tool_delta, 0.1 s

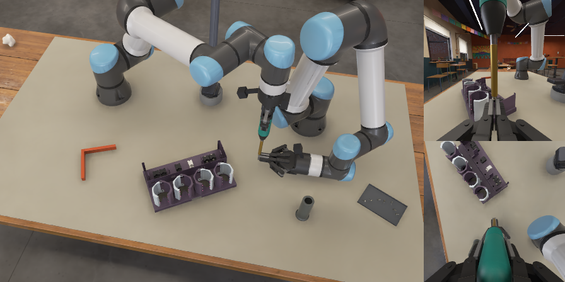R 170 915 743, 0 100 1, 27 -1 96, 36. L 190 1118 741, -98 0 19, 19 0 98, 2. Camera 2011, 0 81 59, 100 0 0

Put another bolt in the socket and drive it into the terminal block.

R500500501500500500491 L501500500500500500498
